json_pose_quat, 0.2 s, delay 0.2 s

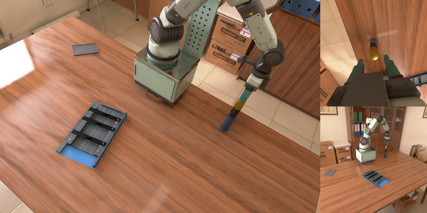R -1 401 1029, 0 0 -100, 100 0 0, 60. Camera 781 397 1703, -56 -28 -78, -57 81 12
{"arm": {"position": [-0.001, 0.401, 1.029], "rotation": [0.001, -0.705, -0.709, 0.001], "gripper": 0.060}}

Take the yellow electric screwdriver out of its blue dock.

{"arm": {"position": [-0.001, 0.401, 0.982], "rotation": [0.001, -0.706, -0.709, 0.002]}}
